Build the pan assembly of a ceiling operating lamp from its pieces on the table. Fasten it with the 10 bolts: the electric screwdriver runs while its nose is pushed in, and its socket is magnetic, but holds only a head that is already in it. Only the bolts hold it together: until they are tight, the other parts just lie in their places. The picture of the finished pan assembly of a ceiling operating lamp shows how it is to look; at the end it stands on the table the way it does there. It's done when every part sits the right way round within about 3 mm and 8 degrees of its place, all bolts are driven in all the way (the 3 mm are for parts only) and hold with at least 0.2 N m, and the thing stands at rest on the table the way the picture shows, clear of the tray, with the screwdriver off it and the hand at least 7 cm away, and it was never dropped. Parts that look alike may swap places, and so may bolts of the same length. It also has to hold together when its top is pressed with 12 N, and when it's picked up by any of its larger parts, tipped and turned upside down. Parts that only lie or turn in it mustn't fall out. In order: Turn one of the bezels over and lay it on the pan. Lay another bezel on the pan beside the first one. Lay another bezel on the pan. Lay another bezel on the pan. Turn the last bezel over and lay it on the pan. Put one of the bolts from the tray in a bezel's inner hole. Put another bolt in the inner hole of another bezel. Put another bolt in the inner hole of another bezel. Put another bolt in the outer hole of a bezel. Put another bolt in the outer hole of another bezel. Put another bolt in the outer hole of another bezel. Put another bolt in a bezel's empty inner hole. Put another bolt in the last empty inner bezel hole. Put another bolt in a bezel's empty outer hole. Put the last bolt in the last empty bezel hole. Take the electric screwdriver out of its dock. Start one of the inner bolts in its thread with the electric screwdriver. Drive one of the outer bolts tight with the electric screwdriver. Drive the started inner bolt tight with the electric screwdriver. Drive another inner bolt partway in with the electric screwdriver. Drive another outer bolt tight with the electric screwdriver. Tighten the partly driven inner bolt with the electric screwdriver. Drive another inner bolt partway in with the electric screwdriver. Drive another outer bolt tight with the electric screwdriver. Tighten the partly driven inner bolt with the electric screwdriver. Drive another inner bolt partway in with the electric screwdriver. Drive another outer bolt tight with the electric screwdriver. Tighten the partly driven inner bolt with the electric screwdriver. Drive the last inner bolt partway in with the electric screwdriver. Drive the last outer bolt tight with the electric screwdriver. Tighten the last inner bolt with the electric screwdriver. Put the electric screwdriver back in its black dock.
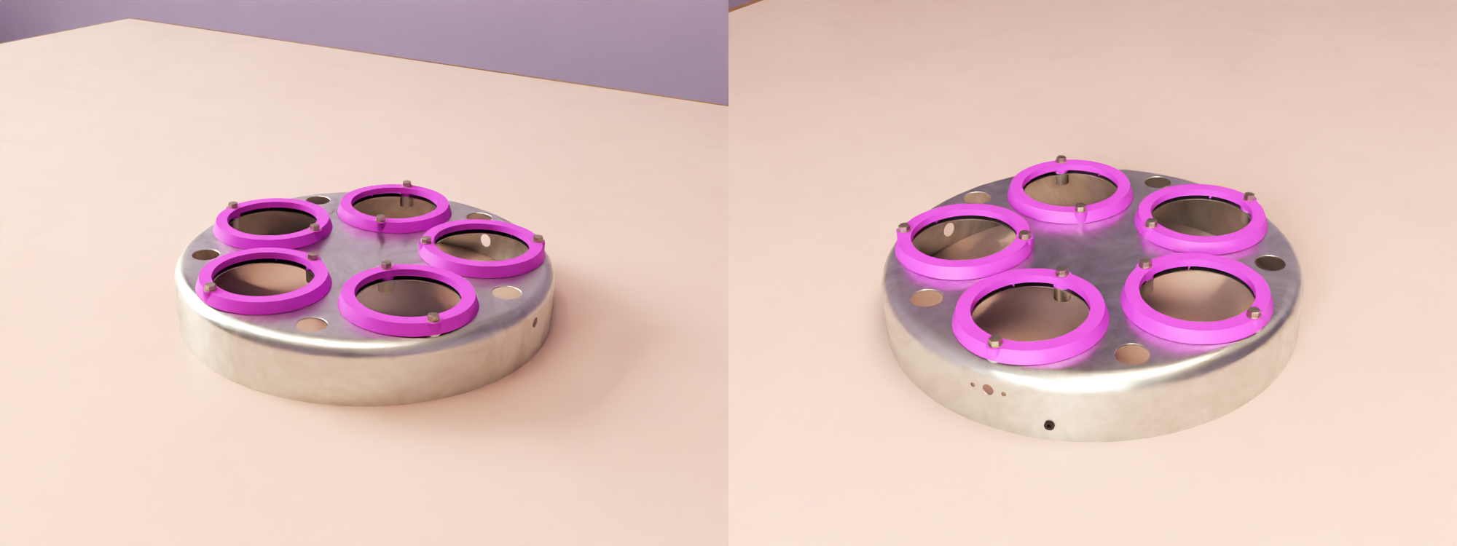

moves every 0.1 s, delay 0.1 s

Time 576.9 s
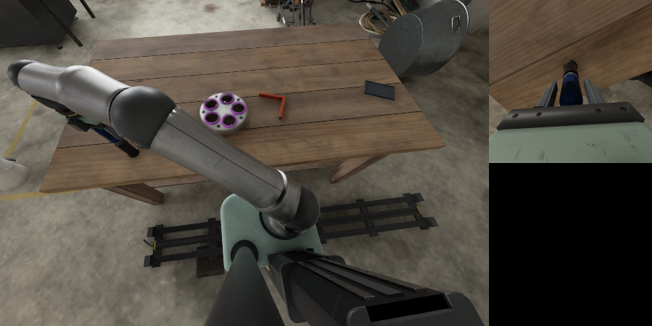C566 R377623335499600499598500481052e460552297

hold
R500500500500500500460
R500500500500500500460
R500500500500500500460
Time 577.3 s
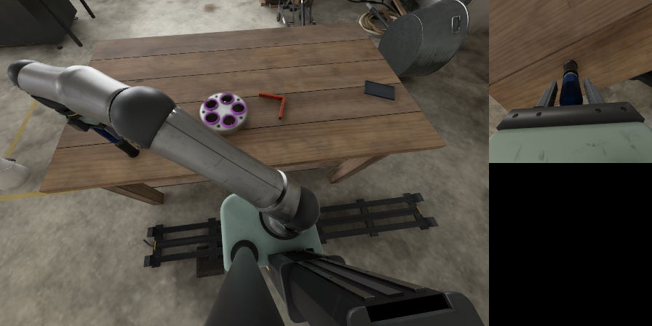C566 R377623335499600499598500481043e460552297

R500500500500500500490
R500500500500500500490
R500500500500500500490
hold
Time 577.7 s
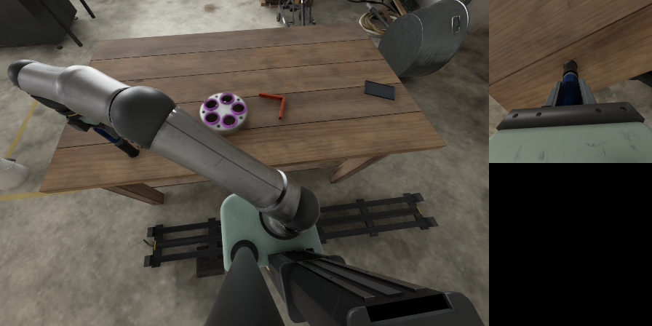C566 R377623335499600499598500480033e460552297

hold
hold
hold
hold
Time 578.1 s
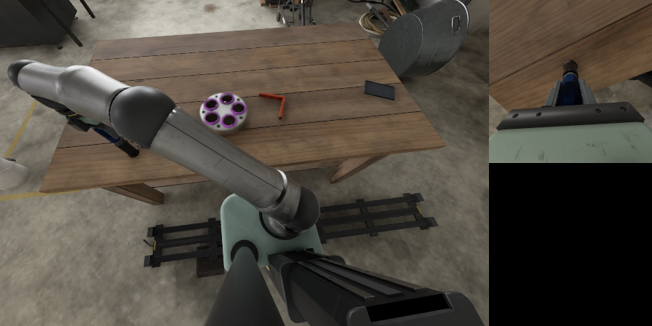C566 R377623335499600499598500480033e460552297

hold
hold
hold
hold
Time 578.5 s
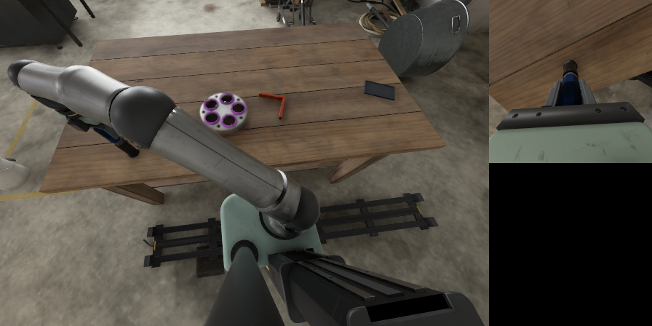C566 R377623335499600499598500480033e460552297

hold
hold
hold
hold
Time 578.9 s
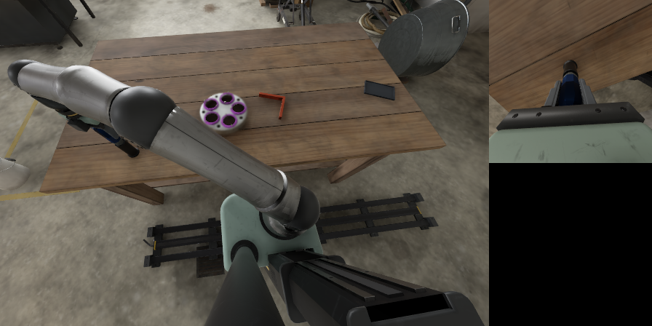C566 R377623335499600499598500480033e460552297

hold
hold
hold
hold
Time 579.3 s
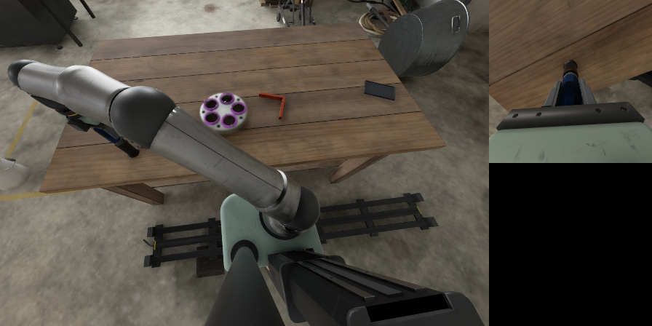C566 R377623335499600499598500480033e460552297

hold
hold
hold
hold
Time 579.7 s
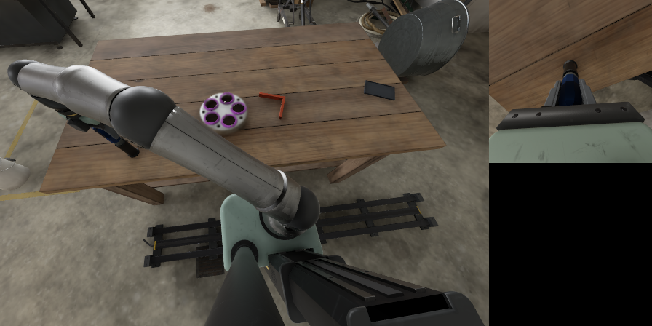C566 R377623335499600499598500480033e460552297

hold
hold
hold
hold
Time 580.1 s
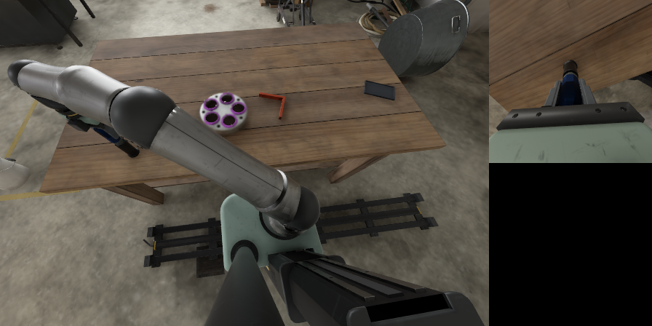C566 R377623335499600499598500480033e460552297

hold
hold
hold
hold
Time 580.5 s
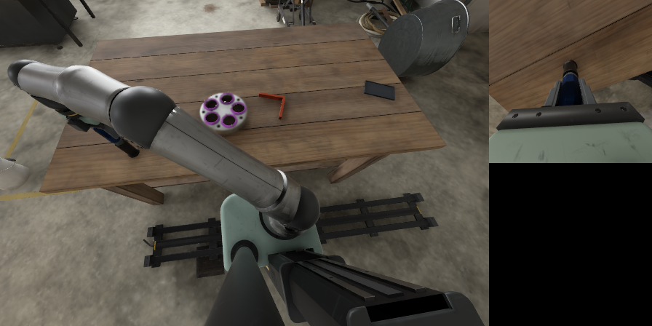C566 R377623335499600499598500480033e460552297

hold
hold
hold
hold
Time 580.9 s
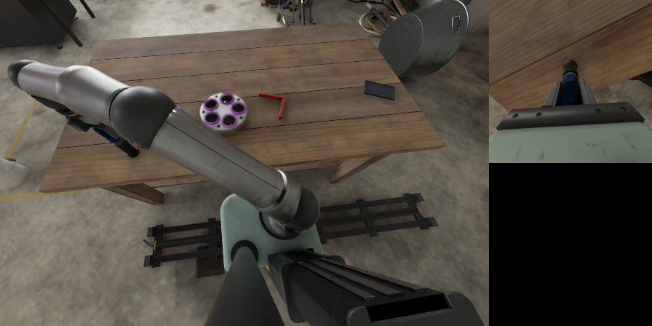C566 R377623335499600499598500480033e460552297

hold
hold
hold
hold
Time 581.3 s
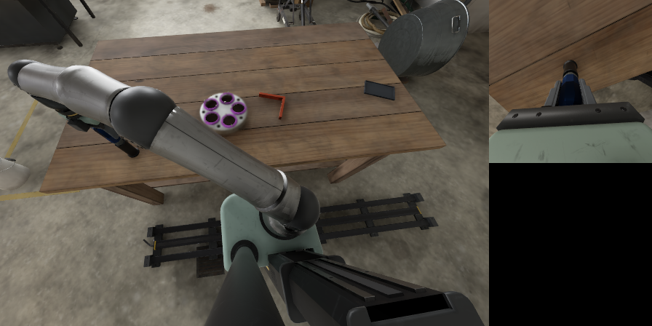C566 R377623335499600499598500480033e460552297

hold
R500499500
R500497500
R500491500
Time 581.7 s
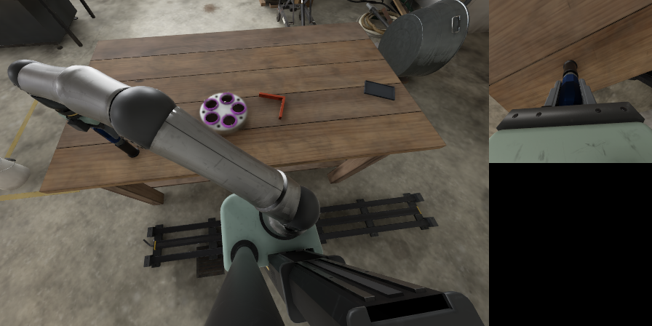C566 R377623335499600499598500480033e460552297

R501480499
R501470499
R500461501
R500457502
